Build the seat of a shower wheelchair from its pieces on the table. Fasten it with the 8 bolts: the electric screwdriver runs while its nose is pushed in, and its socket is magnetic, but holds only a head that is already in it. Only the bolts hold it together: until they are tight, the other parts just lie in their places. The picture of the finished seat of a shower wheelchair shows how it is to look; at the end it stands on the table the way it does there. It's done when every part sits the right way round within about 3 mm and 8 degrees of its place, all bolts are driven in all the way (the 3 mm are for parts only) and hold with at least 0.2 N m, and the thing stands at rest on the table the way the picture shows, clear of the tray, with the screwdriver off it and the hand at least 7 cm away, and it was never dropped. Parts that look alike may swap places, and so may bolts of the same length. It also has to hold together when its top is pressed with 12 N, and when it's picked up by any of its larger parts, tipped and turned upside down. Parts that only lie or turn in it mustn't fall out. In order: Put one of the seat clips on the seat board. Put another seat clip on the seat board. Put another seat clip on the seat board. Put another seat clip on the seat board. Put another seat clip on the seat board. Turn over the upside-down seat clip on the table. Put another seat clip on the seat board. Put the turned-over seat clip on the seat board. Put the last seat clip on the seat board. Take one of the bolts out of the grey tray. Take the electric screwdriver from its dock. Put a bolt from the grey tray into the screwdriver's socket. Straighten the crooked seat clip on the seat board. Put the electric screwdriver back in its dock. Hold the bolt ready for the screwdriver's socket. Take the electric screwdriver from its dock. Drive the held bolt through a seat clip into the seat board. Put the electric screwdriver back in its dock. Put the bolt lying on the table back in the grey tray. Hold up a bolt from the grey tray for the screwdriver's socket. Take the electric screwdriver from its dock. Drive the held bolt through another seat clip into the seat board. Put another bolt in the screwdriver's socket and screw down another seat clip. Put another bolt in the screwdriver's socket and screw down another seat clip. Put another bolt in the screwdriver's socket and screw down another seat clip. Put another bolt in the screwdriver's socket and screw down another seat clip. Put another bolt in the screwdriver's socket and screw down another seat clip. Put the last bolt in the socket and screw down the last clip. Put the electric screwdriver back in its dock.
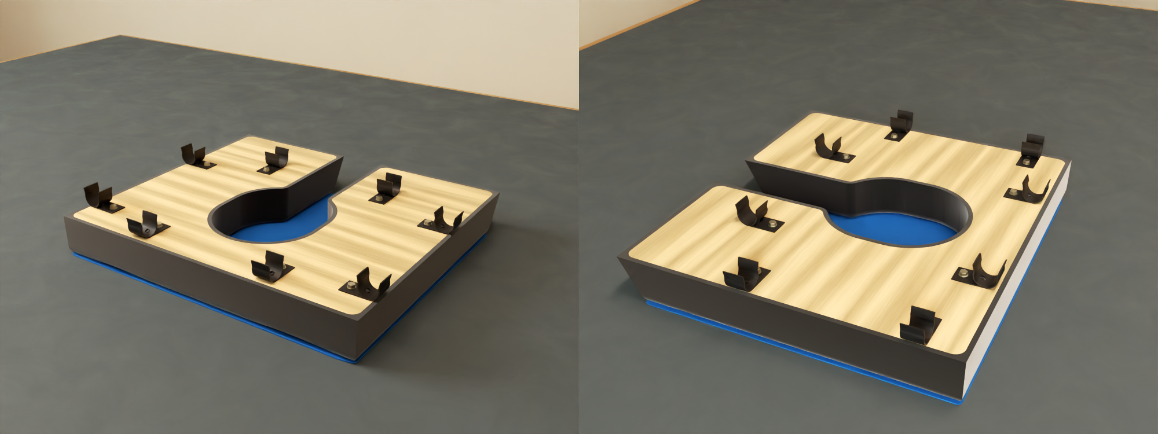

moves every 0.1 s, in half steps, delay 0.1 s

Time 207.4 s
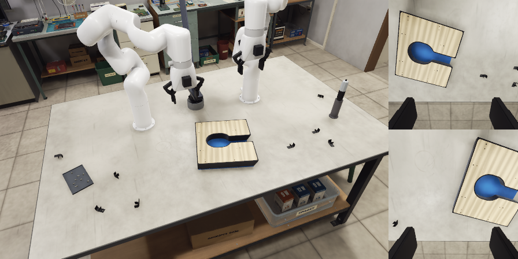C540 R479656486500600500595500531089e390594545 L550639509500600500595500531089e582593609

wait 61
R496502497500502500460 L502504498500498500460
R489508490500508500460 L509512495500492500460
R475516478500518500460 L519526493500484500460
R455526462500530500460 L530542488500474500500
R442534450500540500460 L538554485500468500500
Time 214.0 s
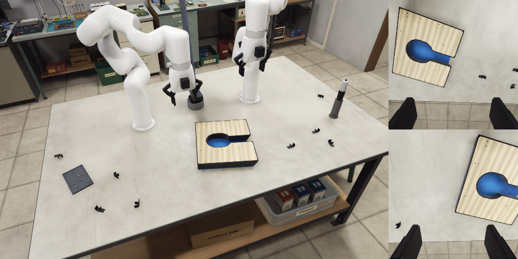C540 R476658483500600500597500523070e389595546 L553642508500600500592500538089e582593609

R435542441500546500500 L547564480500464500500
R435544441500546500500 L549568480498462500500
R430546436500550500500 L549570480498460500460
R430544438498548500500 L547566480498460500460
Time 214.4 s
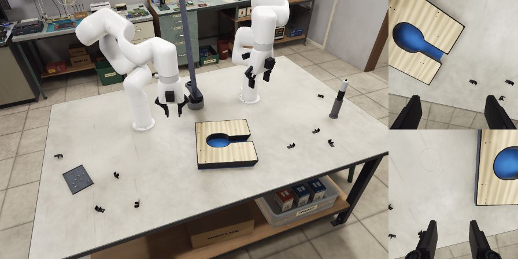C540 R462667471500600501600500491034e389595548 L562655504500600500579500561070e581592608

R427542440498548500500 L547564480500460500500
R428544438500548500500 L547566480500460500500
R434544439500548500500 L549566480498460500500
R434546439500548500500 L549568482498460500500
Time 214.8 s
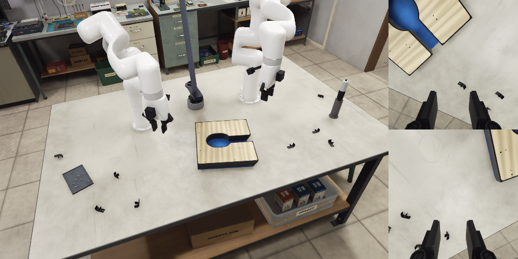C540 R448676459500600501591500458034e394593547 L571669500500600501559500581034e578591604

R430546438498548500500 L549568482498460500500
R426544437498548500500 L549568480500460500500
R427542440498546500500 L549566482498462500500
R428540438498546502500 L549568484498462500500
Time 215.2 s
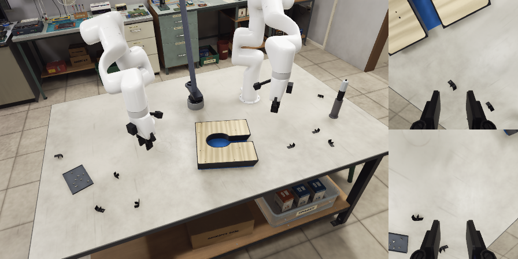C540 R433685446500600501571500430034e402591542 L581683496500600501534499594034e576591597

R431542440498548502500 L549566482498460500500
R431544440498548500500 L547566478500460500500
R429548442500550500500 L549570478500460500500
R429548442500548500500 L549570478498462500500
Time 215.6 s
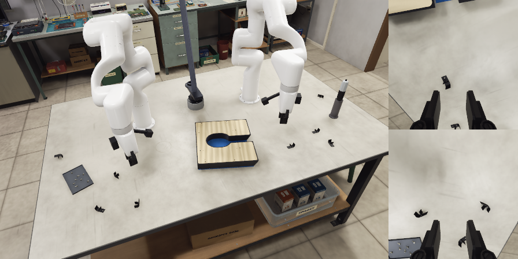C540 R419694434500600501543501410034e415592530 L592696492499600501506499600034e574591585

R429544440498548500500 L549568478498462498500
R425542439498548500500 L549568480498462498500
R430542438498548500500e552542416 L538568485498468500500
R433544440500546500500 L527564492498476500500
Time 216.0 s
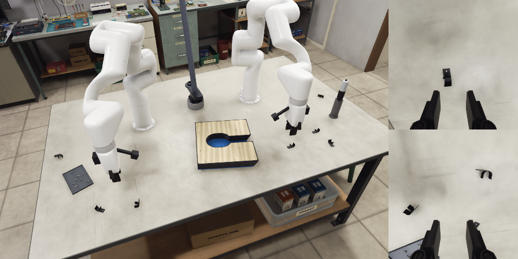C540 R403704421500600501506501400034e427598513 L602712488500600500477499597034e572595571

R429544440498548502500 L515550494
R433544444498544502500 L503532496
R444552452498538500500 L500516498500500500500
R464550465498526500500
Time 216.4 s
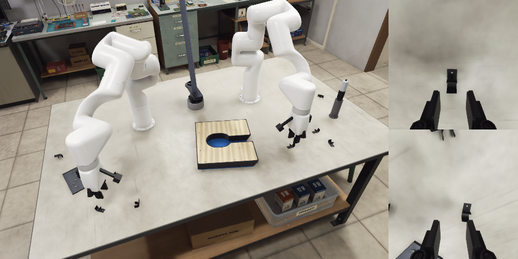C540 R390713411500600501478501403034e430609497 L604720487500600500471500596034e572597565

R480544481
R499528494
R500514500500500500500
hold
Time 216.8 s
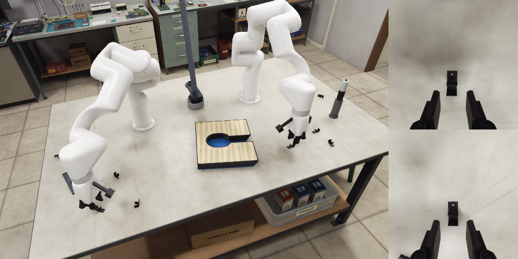C540 R387721407500600501469500405034e429614493 L604720487500600500471500596034e572597565

hold
hold
hold
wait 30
L500508500
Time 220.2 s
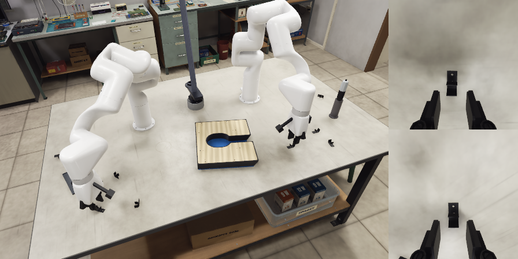C540 R387720407500600500469500405034e429613493 L604720487500600500471500596034e572597565

L498520500500502500500
L498530500
L498530498500502500500
L501526496
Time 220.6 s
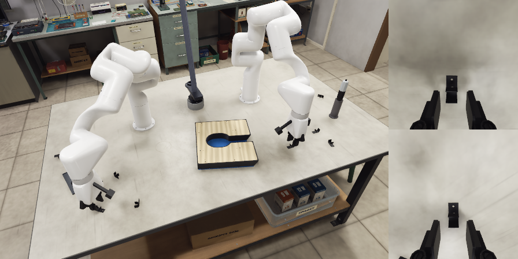C540 R387720407500600500469500405034e429613493 L604726486500600501473499596034e571599561

L501522496
L500512498500500500500
hold
L498500500
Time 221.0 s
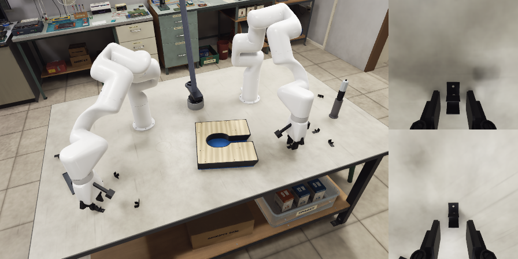C540 R387720407500600500469500405034e429613493 L604728486500600501473499596034e571600559

L500500500500500500475
hold
hold
hold
hold
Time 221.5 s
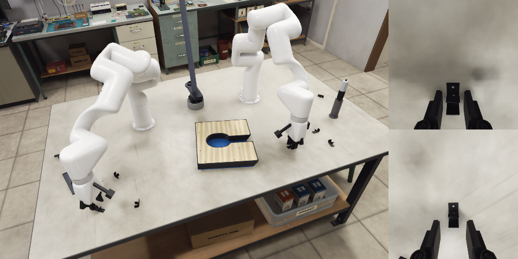C540 R387720407500600500469500405034e429613493 L604728486500600501473499596019e571600559

hold
hold
hold
hold
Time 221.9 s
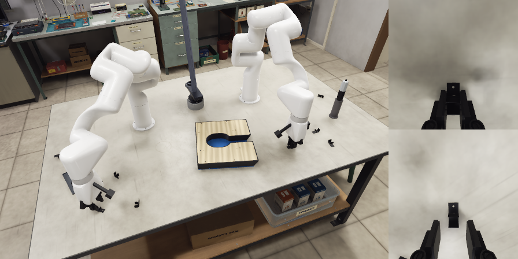C540 R387720407500600500469500405034e429613493 L604728486500600501473499596016e571600559

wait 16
L500498500
L498484500
L494466503500502500500
L473442508500504500500
L449430519500506500500
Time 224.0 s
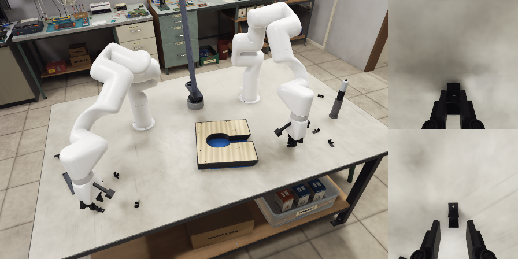C540 R387720407500600500469500405034e429613493 L601722487499600501474499597016e571597564

L428426525500510500500
L419434531502512500500
L412454539502512500500
L405470544500510500500
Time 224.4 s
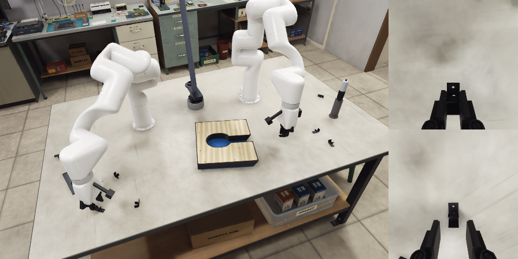C540 R387720407500600501469500405034e429613493 L588709492500600500480500598016e572592582

L403490543502510500500
L398496537500510500500
L396500534500510500500
L394506534500510502500
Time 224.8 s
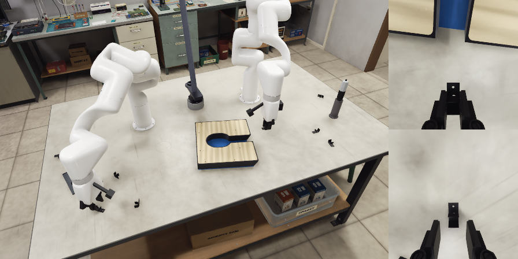C540 R387720407500600501469500405034e429613493 L568707500500600500487500599016e573591591

L394510534500510502500
L394518536502510500500
L405530533500510500500
L426540526500508502500
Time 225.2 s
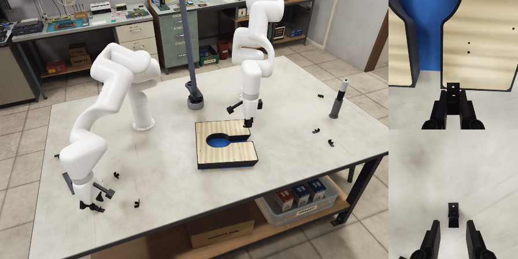C540 R387720407500600500469500405034e429613493 L546709507500600500494500600016e571591591

L457542518
L481532506
L500518502500500500500
hold
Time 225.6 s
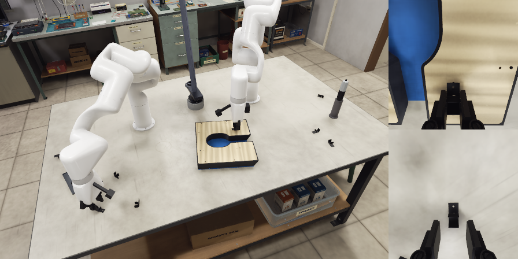C540 R387720407500600500469500405034e429613493 L539717510499600500497500600016e568591587

hold
L500500498
hold
hold
